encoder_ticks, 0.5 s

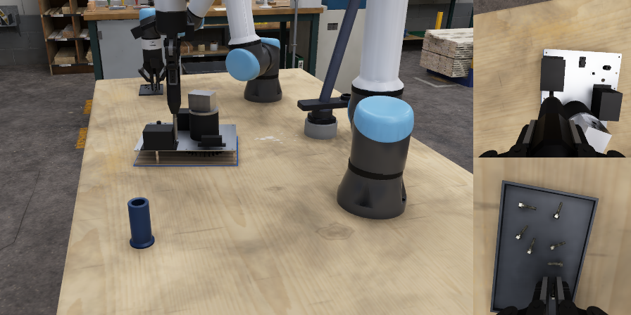R joints -41 11 131 142 90 44, 463 -596 28, -1 0 -100, -100 -8 1, 7. L joints 24 1 105 107 89 13, 455 99 244, 3 -2 -100, -18 -98 1, 34. Camera 562 1199 510, -22 -88 -41, -97 24 0
1577,2178,3540,3669,3071,2550,7,2316,2061,3238,3263,3066,2200,34

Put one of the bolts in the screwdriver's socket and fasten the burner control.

1575,2180,3543,3674,3071,2548,0,2315,2062,3242,3268,3064,2199,24
